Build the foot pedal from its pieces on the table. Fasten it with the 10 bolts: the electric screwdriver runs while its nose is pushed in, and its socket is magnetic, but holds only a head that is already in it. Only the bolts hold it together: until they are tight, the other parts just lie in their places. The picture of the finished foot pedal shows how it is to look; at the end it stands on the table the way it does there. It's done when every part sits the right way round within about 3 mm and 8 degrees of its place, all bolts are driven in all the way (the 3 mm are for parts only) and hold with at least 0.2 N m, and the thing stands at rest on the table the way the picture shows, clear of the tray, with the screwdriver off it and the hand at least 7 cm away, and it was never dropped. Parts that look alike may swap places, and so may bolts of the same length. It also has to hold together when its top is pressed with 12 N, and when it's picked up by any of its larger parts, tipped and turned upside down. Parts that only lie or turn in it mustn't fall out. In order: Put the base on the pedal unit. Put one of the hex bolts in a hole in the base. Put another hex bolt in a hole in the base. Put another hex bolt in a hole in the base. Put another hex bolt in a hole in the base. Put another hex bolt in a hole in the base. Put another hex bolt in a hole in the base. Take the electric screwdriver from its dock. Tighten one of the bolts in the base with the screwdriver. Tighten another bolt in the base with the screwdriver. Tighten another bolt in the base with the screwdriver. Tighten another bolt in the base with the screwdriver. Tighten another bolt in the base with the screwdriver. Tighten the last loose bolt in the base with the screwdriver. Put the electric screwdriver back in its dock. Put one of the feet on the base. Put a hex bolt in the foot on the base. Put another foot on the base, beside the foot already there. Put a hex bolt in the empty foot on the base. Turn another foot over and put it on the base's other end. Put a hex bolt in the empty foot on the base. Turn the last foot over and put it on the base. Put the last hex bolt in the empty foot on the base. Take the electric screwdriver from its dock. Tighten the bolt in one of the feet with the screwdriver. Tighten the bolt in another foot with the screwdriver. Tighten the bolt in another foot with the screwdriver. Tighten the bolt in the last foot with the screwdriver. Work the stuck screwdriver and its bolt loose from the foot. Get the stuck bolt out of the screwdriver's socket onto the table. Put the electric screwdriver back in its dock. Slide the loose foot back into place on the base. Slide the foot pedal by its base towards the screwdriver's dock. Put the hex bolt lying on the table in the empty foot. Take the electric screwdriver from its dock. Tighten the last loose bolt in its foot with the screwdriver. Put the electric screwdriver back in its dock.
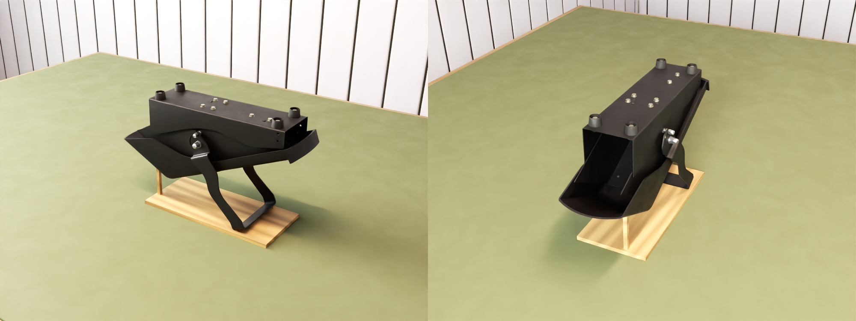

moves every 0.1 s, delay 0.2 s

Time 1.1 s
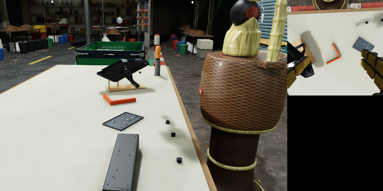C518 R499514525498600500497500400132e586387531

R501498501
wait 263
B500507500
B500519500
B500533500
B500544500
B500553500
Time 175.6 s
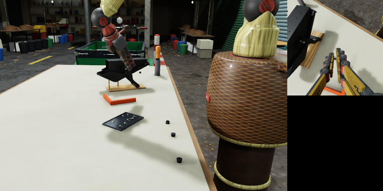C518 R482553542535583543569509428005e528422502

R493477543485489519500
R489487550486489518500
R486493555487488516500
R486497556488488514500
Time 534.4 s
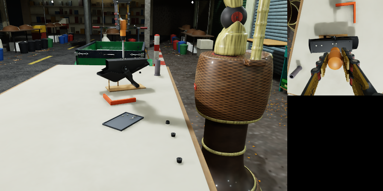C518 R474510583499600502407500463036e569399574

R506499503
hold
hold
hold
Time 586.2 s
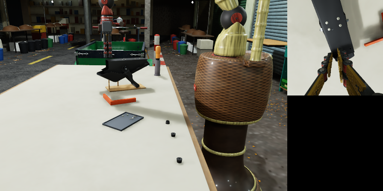C518 R451550588497600498509499400013e540423577

R501501501
R501500501
R501500501
R501500501
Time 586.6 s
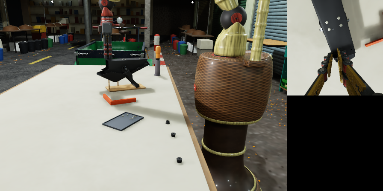C518 R451551588497600499509499400013e539424577

R501500501
R501498501
hold
hold
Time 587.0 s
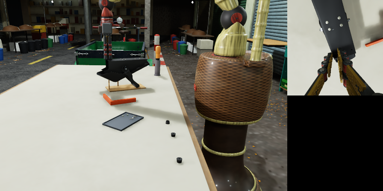C518 R450552588497600498509499400013e539424578

hold
hold
hold
hold
R501499500
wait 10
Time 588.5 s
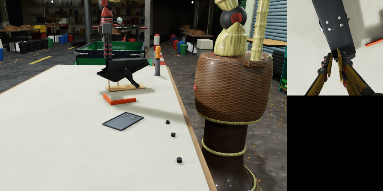C518 R450552588497600499509499400013e539424578

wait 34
R501498500500500500514
R501498500500500500507
hold
hold
hold
hold
hold
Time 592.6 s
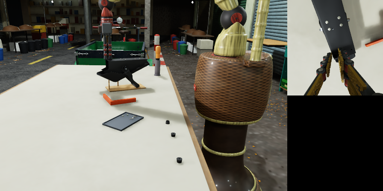C518 R450552588498600499509499400021e539424577

R501495501
R501491501
R501483501
R502477501
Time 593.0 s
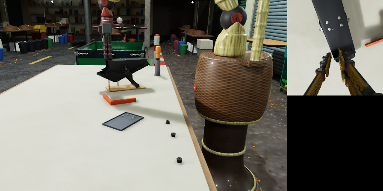C518 R450551588497600499509499400021e539424577

R502473501
R502476502
R501484501
R501493501
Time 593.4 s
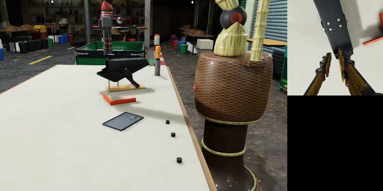C518 R451542588497600499509499400021e542420577

hold
hold
hold
B500503500
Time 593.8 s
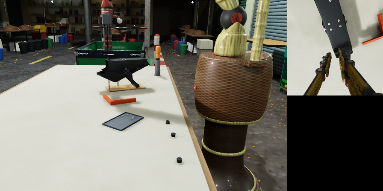C518 R451540589497600499509499400021e543419577

B500510500
B500522500
B500534500
B500545500
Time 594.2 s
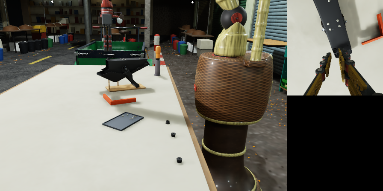C518 R451540587497600498509498400021e543419576

B500554500
B500562500
B500568500
B500571500
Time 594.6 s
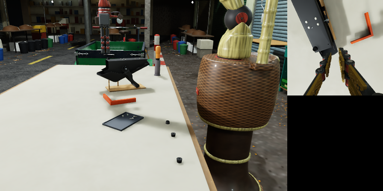C518 R450540568497600498509499400021e542419559

B500572500
R501498500 B500571501
B500567501
B500562500
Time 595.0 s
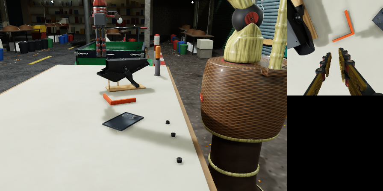C518 R449540540497600499509499400021e541419532

B500554500
B500545500
B500534500
B500522500
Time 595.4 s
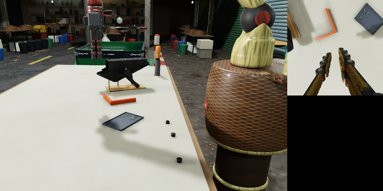C518 R448540515498600499509499400021e540419507

B500510500
hold
hold
hold
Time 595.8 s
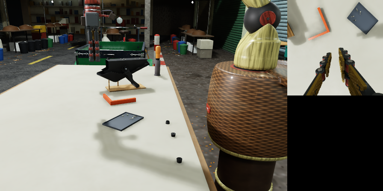C518 R447540508498600499509499400021e540419497

hold
hold
hold
hold
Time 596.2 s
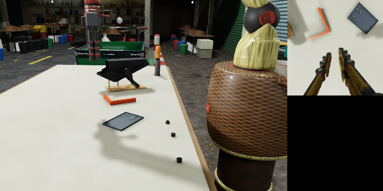C518 R447540508497600499509499400021e540419497

hold
hold
hold
hold
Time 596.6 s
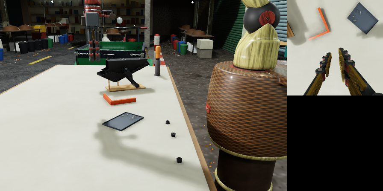C518 R447540508497600499509499400021e540419497

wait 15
R502496500
R502492500500501500500
R505492499500505500500
R510496497500510500500
R516507493500517500491
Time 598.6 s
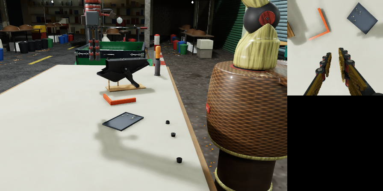C518 R448538508497600499508499400021e540419497

R522519490500525500500
R526531488500531500500
R529539488500535500500
R530542487500537500500
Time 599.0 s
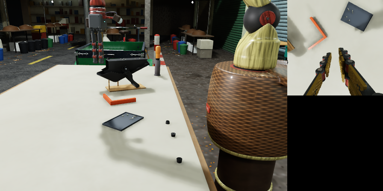C518 R455543505497600500481499402021e543417495

R533545486499537500500
R534546485499537500500
R534546484500537500500
R532544485500535500500
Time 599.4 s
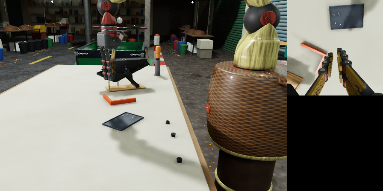C518 R467561498497600501436499423012e543419493

R530541486500531500500
R524534490499525500500
R517526494499517500500
R510515497499510500500
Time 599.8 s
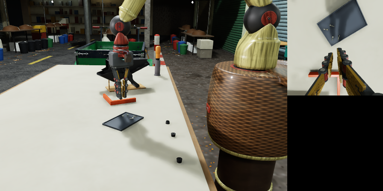C518 R480579491498600503408500460012e541424490

R505506499
hold
hold
hold
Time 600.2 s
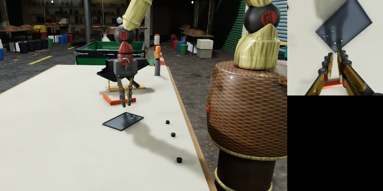C518 R483585489499600502404499472012e539427489

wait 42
R502502495500501500503
R505510485500502500503
R507514480500503500503
R507513481500503500503
R504509488500502501497
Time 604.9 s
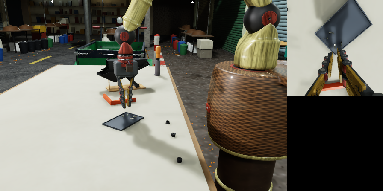C518 R483587487499600502404499473012e538428488

R503507495
R502505500
R500504501
R500504501
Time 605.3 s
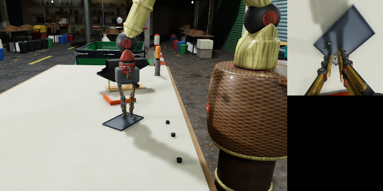C518 R485592481499600503403499475012e536431485

R501503500
R502501500
hold
R501500501
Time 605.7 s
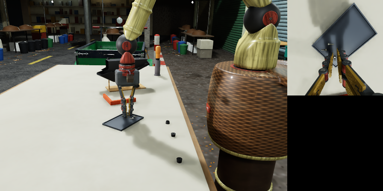C518 R485594481499600502403499475011e535432484

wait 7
R501500501500500500495
R501500501500500500495
R501500501500500500495
hold
R501500501500500500491
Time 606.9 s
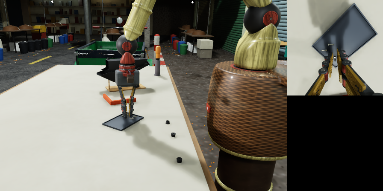C518 R485594481499600502403499475010e535433484

R501496501
hold
R501500501
hold
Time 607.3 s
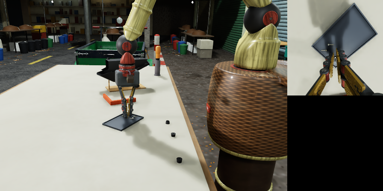C518 R485594481499600502403499475006e535433484

hold
R501498500
R501496501
R501493501
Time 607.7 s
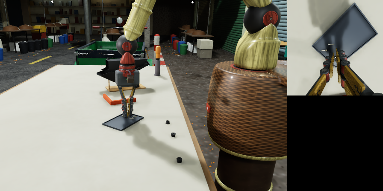C518 R485594481499600502403499475006e535433484

R501489501
R501487501
R501487501
R500489501
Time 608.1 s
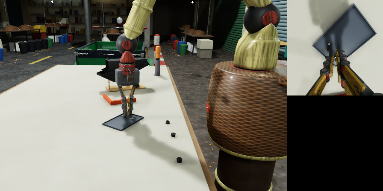C518 R485592481499600502403499475006e536431485

hold
hold
hold
hold
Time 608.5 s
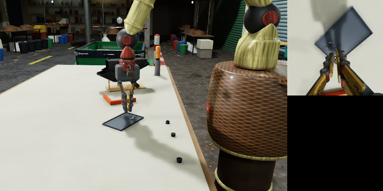C518 R485589481498600502403499475006e538429485

hold
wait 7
R501497502500501500500
R501494506500505500500
R501490512500510500500
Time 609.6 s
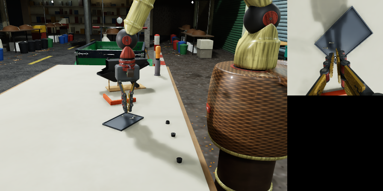C518 R485589481499600502403499475006e538429485

R500487522500519500500
R500485532500526500500
R500486541500533500500
R501489546501537500500
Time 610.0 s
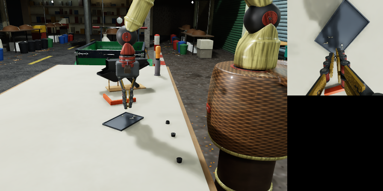C518 R485585487499600503400499494006e539427487

R501492548501539500500
R500494549501539500500
R500497549501537500500
R500500547501535500500
